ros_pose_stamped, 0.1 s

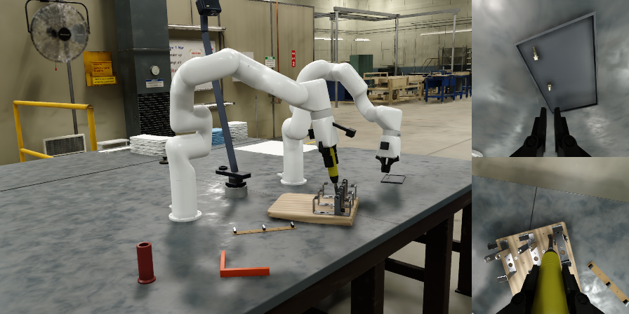R 498 -6 224, 18 9 -98, 19 -98 -6, 33. L 382 627 63, 0 -26 -97, 100 0 0, 11. Camera 1361 -1286 538, -71 68 -19, 69 72 -4
right_pose: {position: {x: 0.4985, y: -0.0063, z: 0.2239}, orientation: {x: -0.991, y: -0.092, z: -0.093, w: 0.037}}
right_gripper: {position: 0.0328}
left_pose: {position: {x: 0.3818, y: 0.6268, z: 0.0625}, orientation: {x: 0.700, y: 0.702, z: -0.090, w: 0.093}}
left_gripper: {position: 0.0110}

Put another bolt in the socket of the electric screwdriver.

right_pose: {position: {x: 0.4981, y: -0.0041, z: 0.2202}, orientation: {x: -0.991, y: -0.092, z: -0.093, w: 0.037}}
right_gripper: {position: 0.0000}
left_pose: {position: {x: 0.3822, y: 0.6328, z: 0.0541}, orientation: {x: 0.696, y: 0.707, z: -0.090, w: 0.094}}
